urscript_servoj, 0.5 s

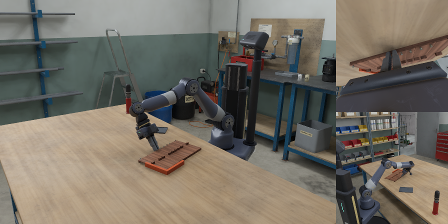R joints 31 52 48 32 94 67, 592 -179 22, 9 56 -82, -99 16 0, 6. Torso joints 247. Base. Camera 1806 550 660, -84 -46 -30, -48 88 0
servoj([0.5363, 0.9053, 0.8308, 0.5588, 1.6400, 1.1639])
rq_move(241)
set_torso([0.247])
set_base([0.000, 0.000, 0.0000])

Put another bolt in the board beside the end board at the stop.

servoj([0.5360, 0.9055, 0.8285, 0.5587, 1.6424, 1.1659])
rq_move(229)
